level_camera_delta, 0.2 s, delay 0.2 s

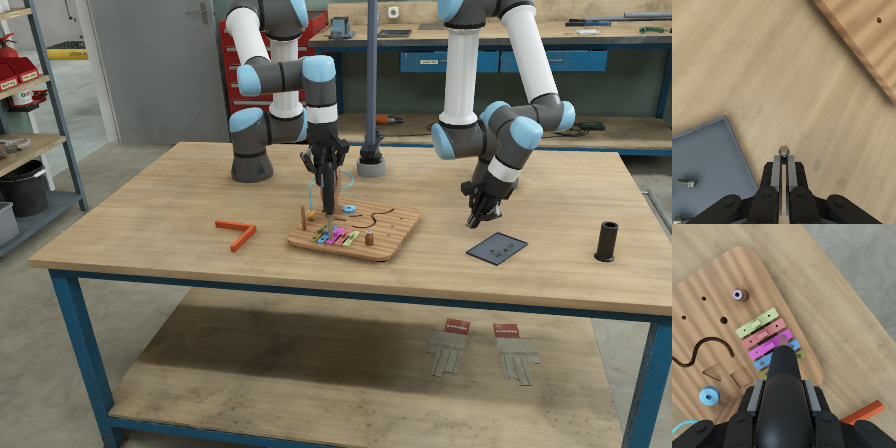R -55 583 1411, 1 100 -2, -82 -1 -58, 30. L 334 726 1407, -37 92 15, -33 -28 90, 3. Camera 796, -2 46 89, 100 5 0

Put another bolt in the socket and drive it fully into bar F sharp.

R500503500500500500490 L461490519497533555497
